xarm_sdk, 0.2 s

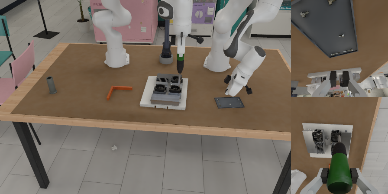R 486 105 318, -1 1 -100, 100 0 -1, 37. L 480 374 82, -1 -43 -90, 98 -17 8, 11. Camera 1746 107 939, -80 -12 -59, -13 99 -3
right.set_servo_cartesian([486.0, 105.4, 318.4, -179.6, -0.5, 90.0])
right.set_gripper_position(391)
left.set_servo_cartesian([479.7, 374.1, 81.8, 175.1, 24.9, 77.9])
left.set_gripper_position(115)

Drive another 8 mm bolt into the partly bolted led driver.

right.set_servo_cartesian([486.0, 105.5, 319.7, -179.5, -0.4, 90.1])
right.set_gripper_position(0)
left.set_servo_cartesian([480.3, 377.4, 81.1, 172.4, 21.0, 68.8])
